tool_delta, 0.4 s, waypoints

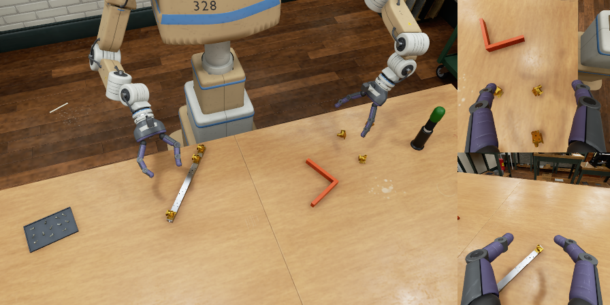R -180 944 631, 40 47 -79, -89 0 -45, 69, tips 0 -43 146, 0 43 146. L 434 1020 890, -52 82 -26, -45 -1 89, 126, tips 0 74 146, 0 -74 147. Base. Camera 1131, 1 81 59, 100 -1 0

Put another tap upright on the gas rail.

R500500500500500500501t500500500i500500500 L502508504497494502500t500498500i500503500
